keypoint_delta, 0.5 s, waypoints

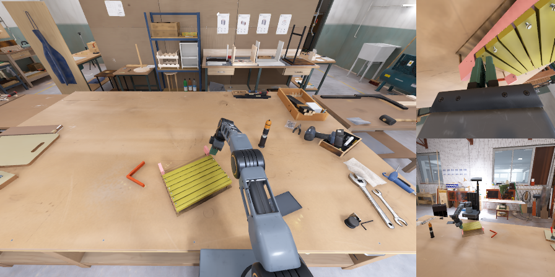R 30 646 638, -34 93 -15, -1 -16 -99, 6. Base. Camera 1507, 0 65 76, 100 0 0

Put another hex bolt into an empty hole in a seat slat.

R506512499499498494500500506 B500500500
